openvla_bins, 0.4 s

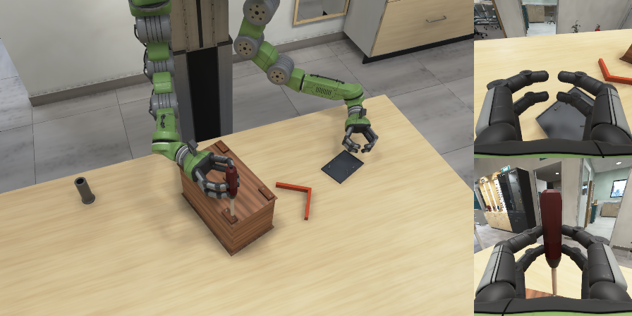R -18 70 1075, 76 45 -46, -64 60 -48, 23, tips 18 -20 145, 18 18 145, -18 19 145, -18 -20 145. L 463 -26 1505, 0 90 -43, -100 0 0, 12, tips 18 14 131, 18 -14 131, -18 -14 131, -18 14 131. Base. Camera 1988, 0 -65 -76

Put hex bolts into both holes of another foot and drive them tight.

130 133 134 128 128 128 16 128 128 128 128 128 128 128 128 128 128 128 128 128 128 128 128 128 128 24 128 128 128 128 128 128 128 128 128 128 128 128 128 128 128
